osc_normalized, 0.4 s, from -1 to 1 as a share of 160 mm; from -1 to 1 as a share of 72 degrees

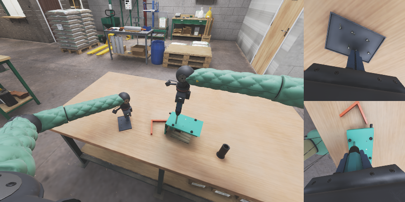R 721 52 268, 0 1 -100, 100 -2 0, 34. L 735 428 21, 0 0 -100, 72 69 0, 2. Base. Camera 146 31 761, 74 24 -63, 31 -95 0

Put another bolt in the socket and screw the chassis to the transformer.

[0.002, 0.036, 0.169, 0.000, 0.000, 0.000, 1.00, -0.023, -0.293, 0.189, 0.038, -0.160, -0.276, 0.91, 0.000, 0.000, 0.000]
